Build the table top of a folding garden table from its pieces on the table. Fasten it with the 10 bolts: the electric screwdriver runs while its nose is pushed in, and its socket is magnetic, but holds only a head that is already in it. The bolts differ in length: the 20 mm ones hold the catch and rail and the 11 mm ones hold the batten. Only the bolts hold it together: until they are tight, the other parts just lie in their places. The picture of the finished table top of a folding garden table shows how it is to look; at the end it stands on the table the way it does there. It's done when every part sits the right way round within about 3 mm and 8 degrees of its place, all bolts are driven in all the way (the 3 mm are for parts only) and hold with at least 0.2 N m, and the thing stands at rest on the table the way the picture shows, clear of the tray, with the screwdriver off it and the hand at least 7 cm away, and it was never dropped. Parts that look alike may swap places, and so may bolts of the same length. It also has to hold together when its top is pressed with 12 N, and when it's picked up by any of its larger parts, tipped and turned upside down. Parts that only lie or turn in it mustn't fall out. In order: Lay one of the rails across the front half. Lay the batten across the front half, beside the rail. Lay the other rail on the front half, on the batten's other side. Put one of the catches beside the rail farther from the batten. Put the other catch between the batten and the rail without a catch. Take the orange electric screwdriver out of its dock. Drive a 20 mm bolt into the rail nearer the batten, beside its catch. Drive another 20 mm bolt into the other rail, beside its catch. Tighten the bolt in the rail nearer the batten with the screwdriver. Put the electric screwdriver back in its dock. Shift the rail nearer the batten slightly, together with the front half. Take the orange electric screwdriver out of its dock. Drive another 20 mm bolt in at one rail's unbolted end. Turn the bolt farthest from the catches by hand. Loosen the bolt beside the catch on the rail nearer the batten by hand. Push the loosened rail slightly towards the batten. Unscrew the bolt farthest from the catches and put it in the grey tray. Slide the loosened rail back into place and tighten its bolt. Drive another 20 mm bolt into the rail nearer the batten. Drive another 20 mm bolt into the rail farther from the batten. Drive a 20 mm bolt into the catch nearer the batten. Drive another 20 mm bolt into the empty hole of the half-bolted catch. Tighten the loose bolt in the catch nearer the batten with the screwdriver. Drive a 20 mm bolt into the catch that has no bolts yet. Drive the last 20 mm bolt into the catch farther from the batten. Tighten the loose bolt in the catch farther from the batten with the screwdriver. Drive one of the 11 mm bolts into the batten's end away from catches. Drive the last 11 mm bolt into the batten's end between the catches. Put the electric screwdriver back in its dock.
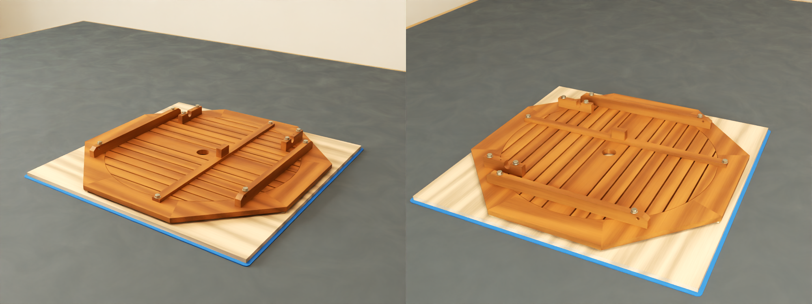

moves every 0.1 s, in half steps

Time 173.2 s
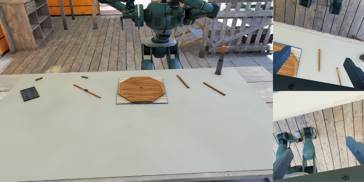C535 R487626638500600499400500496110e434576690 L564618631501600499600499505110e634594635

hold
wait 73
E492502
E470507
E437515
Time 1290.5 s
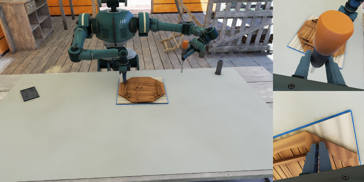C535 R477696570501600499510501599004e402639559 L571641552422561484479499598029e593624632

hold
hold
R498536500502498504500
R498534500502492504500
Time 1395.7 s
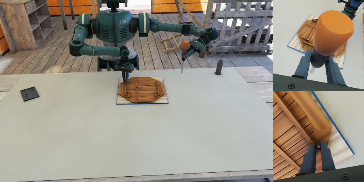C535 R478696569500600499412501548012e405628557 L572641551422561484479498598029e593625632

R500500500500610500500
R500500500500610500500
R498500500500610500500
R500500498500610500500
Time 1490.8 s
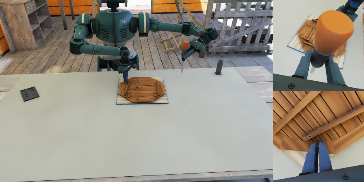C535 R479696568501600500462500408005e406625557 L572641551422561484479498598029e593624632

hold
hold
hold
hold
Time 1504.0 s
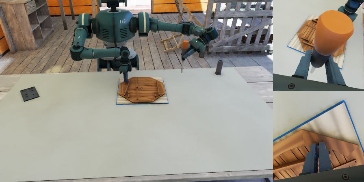C535 R479696569499600499526501597005e405637559 L571641552422561484479499598029e593624632

hold
hold
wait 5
R498538500502498500500
R498538500502492500500
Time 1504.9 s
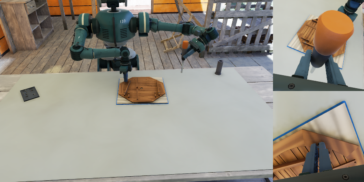C535 R479696569499600499524501597005e405637559 L571641552422561484479499598029e593624632

R498538500502488500500
R498538500500488500500
R498538500500490500500
hold
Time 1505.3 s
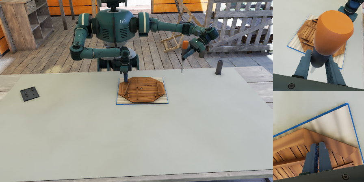C535 R479696569500600499517501598005e405636559 L571641552422561484479499598029e593624632

hold
hold
hold
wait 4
R498538500502496500500
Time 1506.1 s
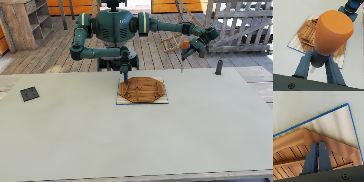C535 R479696569500600499516501599005e405636559 L571641552422561484479499598029e593624632

R498538500502490500500
R498538500502488500500
R498538500502490500500
R498538500502492500500
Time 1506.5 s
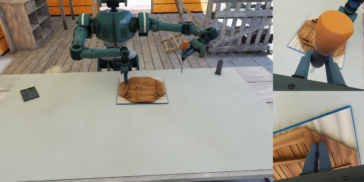C535 R479696569500600499509501600005e405636558 L571641552422561484479499598029e593624632

hold
hold
hold
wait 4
R498538500500498502500
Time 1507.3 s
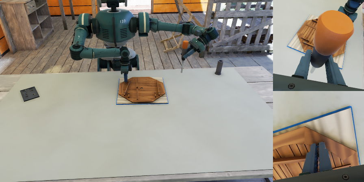C535 R479696569500600499508501600005e405636558 L571641552422561484479499598029e593624632

R498538500500494502500
R498538500502490502500
R498538500502488500500
R498540500502490500500
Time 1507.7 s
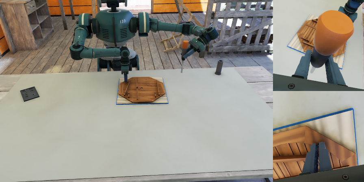C535 R479696569500600499501501600005e405635558 L571641552422561484479499598029e593624632

hold
R498538500
hold
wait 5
R498538500500496500500
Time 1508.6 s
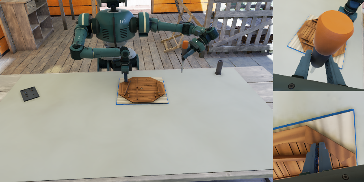C535 R479696569500600499500501600004e405635558 L571641552422561484479499598029e593624632

R498538500500492500500
R498540500502488500500
R498538500502488502500
R498538500502490502500
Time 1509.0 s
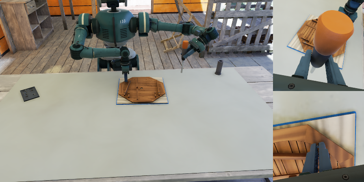C535 R479696569500600499492501600004e405635558 L571641552422561484479499598029e593624632

hold
hold
hold
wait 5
R498540500502496500500
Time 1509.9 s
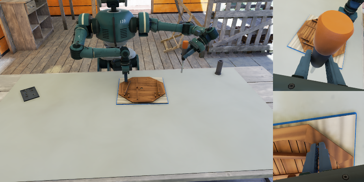C535 R479696569500600499491501600004e405635558 L571641552422561484479499598029e593624632

R498538500502492500500
R498538500502488500500
R498538500500488500500
R498538500500492500500
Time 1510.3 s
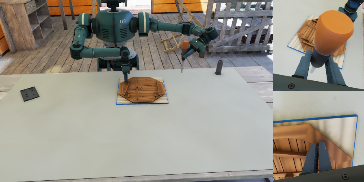C535 R479696569500600499484501599004e405634558 L571641552422561484479499598029e593624632

hold
hold
hold
hold
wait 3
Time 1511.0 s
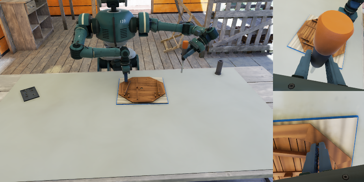C535 R479696569500600498483502598004e405634558 L571641552422561484479499598029e593624632

hold
hold
hold
hold
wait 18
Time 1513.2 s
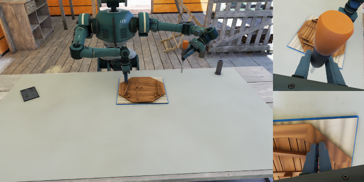C535 R479696569500600498482502598004e405634558 L571641552422561484479499598029e593624632

R498540500502500500500
R498538500502496500500
R498538500502490500500
R498538500502488500500
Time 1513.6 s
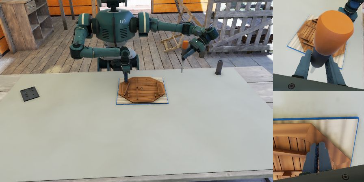C535 R479696569500600499478501598004e405634558 L571641552422561484479499598029e593624632

R498538500502488500500
hold
hold
hold
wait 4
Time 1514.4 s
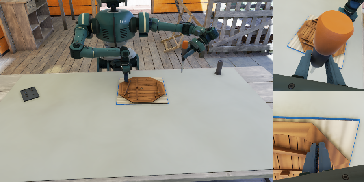C535 R479696569500600499474501597004e405634558 L571641552422561484479499598029e593624632

hold
hold
R498540498502498502500
R498538498502494502500
R498538498500490500500
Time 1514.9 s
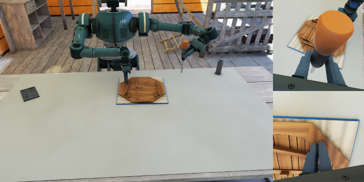C535 R479696569500600499472501596004e405634558 L571641552422561484479499598029e593624632

R498538498500488500500
R498538498500490500500
R498538498502494500500
hold
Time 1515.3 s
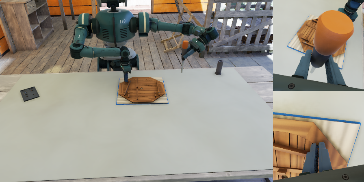C535 R479696569500600499466501594004e405633558 L571641552422561484479499598029e593624632

hold
hold
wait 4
R498538498500498500500
R498538498500494500500
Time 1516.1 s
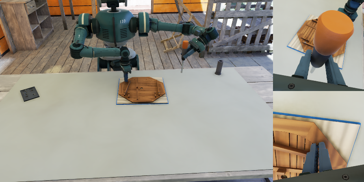C535 R479696569500600499465501594004e405633558 L571641552422561484479499598029e593624632

R498538498502490500500
R498538498502488500500
R498538498500488500500
R498540498500488500500
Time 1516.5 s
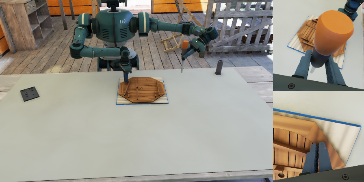C535 R479696569500600499458501591004e405633558 L571641552422561484479499598029e593624632

R498538498502486502500
R498538498502488502500
R498538498500490500500
hold
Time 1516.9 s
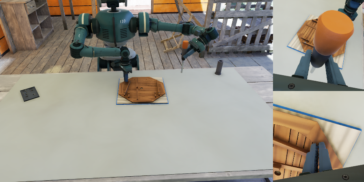C535 R479696569500600499451501587004e405632558 L571641552422561484479499598029e593624632

hold
hold
hold
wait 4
R498538498502496500500
